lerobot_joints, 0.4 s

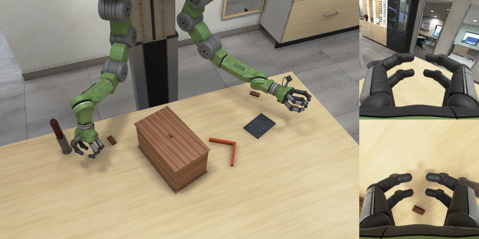R joints 35 -13 55 68 140 117 -125, 460 -468 870, 20 -15 -97, -64 -77 -1, 25, tips 18 -20 131, 18 20 130, -18 20 131, -18 -20 130. L joints 30 -22 60 48 160 -9 -53, 625 499 996, 89 46 5, 44 -87 22, 20, tips 18 19 131, 18 -17 131, -18 -17 131, -18 17 131. Torso joints 720. Base. Camera 1302 -356 1988, -61 22 -76, 34 94 0
{"right_j1.pos": 35.0, "right_j2.pos": -13.1, "right_j3.pos": 55.1, "right_j4.pos": 68.3, "right_j5.pos": 139.6, "right_j6.pos": 117.2, "right_j7.pos": -124.9, "right_grip.pos": 20, "right_thumb_x.pos": 18.4, "right_thumb_y.pos": -20.3, "right_thumb_z.pos": 130.7, "right_index_x.pos": 18.4, "right_index_y.pos": 20.5, "right_index_z.pos": 130.5, "right_middle_x.pos": -18.4, "right_middle_y.pos": 20.2, "right_middle_z.pos": 130.8, "right_ring_x.pos": -18.4, "right_ring_y.pos": -20.2, "right_ring_z.pos": 130.3, "left_j1.pos": 30.1, "left_j2.pos": -22.1, "left_j3.pos": 60.1, "left_j4.pos": 48.1, "left_j5.pos": 160.2, "left_j6.pos": -8.5, "left_j7.pos": -53.1, "left_grip.pos": 16, "left_thumb_x.pos": 18.4, "left_thumb_y.pos": 18.7, "left_thumb_z.pos": 131.2, "left_index_x.pos": 18.4, "left_index_y.pos": -16.9, "left_index_z.pos": 130.9, "left_middle_x.pos": -18.4, "left_middle_y.pos": -16.9, "left_middle_z.pos": 130.9, "left_ring_x.pos": -18.4, "left_ring_y.pos": 16.9, "left_ring_z.pos": 130.9, "t1.pos": 719.9, "forward.pos": 0.0, "left.pos": 0.0, "turn_left.pos": 0.0}

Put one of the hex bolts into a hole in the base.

{"right_j1.pos": 35.1, "right_j2.pos": -12.6, "right_j3.pos": 53.2, "right_j4.pos": 69.1, "right_j5.pos": 140.2, "right_j6.pos": 116.3, "right_j7.pos": -124.4, "right_grip.pos": 19, "right_thumb_x.pos": 18.4, "right_thumb_y.pos": -20.3, "right_thumb_z.pos": 130.7, "right_index_x.pos": 18.4, "right_index_y.pos": 20.1, "right_index_z.pos": 131.2, "right_middle_x.pos": -18.4, "right_middle_y.pos": 20.0, "right_middle_z.pos": 130.8, "right_ring_x.pos": -18.4, "right_ring_y.pos": -20.4, "right_ring_z.pos": 131.1, "left_j1.pos": 28.9, "left_j2.pos": -25.0, "left_j3.pos": 74.8, "left_j4.pos": 27.7, "left_j5.pos": 127.8, "left_j6.pos": -26.0, "left_j7.pos": -8.9, "left_grip.pos": 5, "left_thumb_x.pos": 18.4, "left_thumb_y.pos": 12.1, "left_thumb_z.pos": 128.2, "left_index_x.pos": 18.4, "left_index_y.pos": -7.8, "left_index_z.pos": 127.4, "left_middle_x.pos": -18.4, "left_middle_y.pos": -7.8, "left_middle_z.pos": 127.4, "left_ring_x.pos": -18.4, "left_ring_y.pos": 7.8, "left_ring_z.pos": 127.4, "t1.pos": 726.6, "forward.pos": 0.0, "left.pos": 0.1, "turn_left.pos": 0.0}
